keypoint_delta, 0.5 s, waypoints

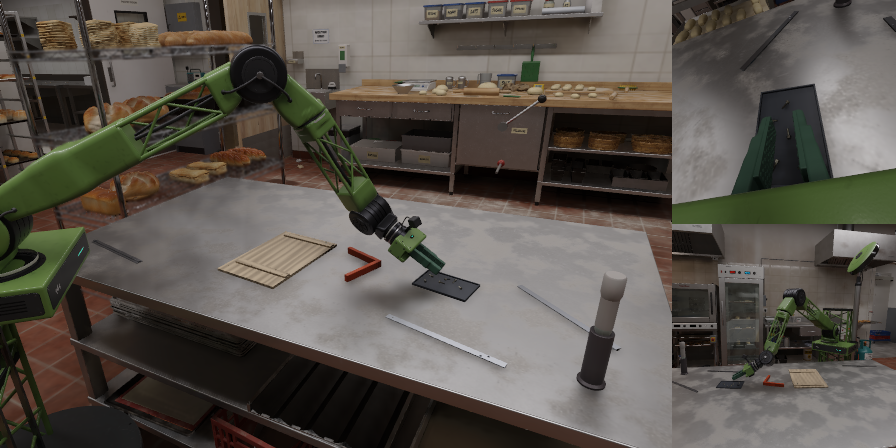R 260 557 1030, 74 49 -45, -52 0 -85, 22. Base. Camera 601, -1 38 93, 100 3 0

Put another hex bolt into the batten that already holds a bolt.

R500504500500498498500498498 B500500500
